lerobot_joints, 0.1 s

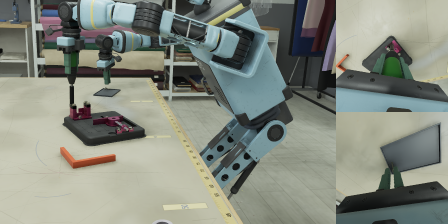R joints 96 64 -68 95 75 -97 -123, 500 -441 48, -8 -12 -99, 46 87 -14, 11. L joints 139 13 -107 56 -69 89 8, 649 119 212, 2 0 -100, -53 -85 -1, 36. Torso joints 348. Base. Camera 567 1636 488, -18 -94 -28, -98 18 4
{"right_j1.pos": 95.9, "right_j2.pos": 64.0, "right_j3.pos": -67.5, "right_j4.pos": 95.2, "right_j5.pos": 75.1, "right_j6.pos": -97.4, "right_j7.pos": -123.3, "right_grip.pos": 10, "left_j1.pos": 138.8, "left_j2.pos": 12.8, "left_j3.pos": -107.0, "left_j4.pos": 55.6, "left_j5.pos": -69.5, "left_j6.pos": 88.6, "left_j7.pos": 7.9, "left_grip.pos": 32, "t1.pos": 348.3, "forward.pos": 0.0, "left.pos": 0.0, "turn_left.pos": 0.0}

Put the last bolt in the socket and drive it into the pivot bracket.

{"right_j1.pos": 95.9, "right_j2.pos": 63.8, "right_j3.pos": -67.6, "right_j4.pos": 95.0, "right_j5.pos": 75.1, "right_j6.pos": -97.5, "right_j7.pos": -123.4, "right_grip.pos": 10, "left_j1.pos": 137.9, "left_j2.pos": 12.6, "left_j3.pos": -107.3, "left_j4.pos": 55.5, "left_j5.pos": -69.5, "left_j6.pos": 88.3, "left_j7.pos": 7.6, "left_grip.pos": 0, "t1.pos": 348.0, "forward.pos": 0.0, "left.pos": 0.2, "turn_left.pos": 0.0}
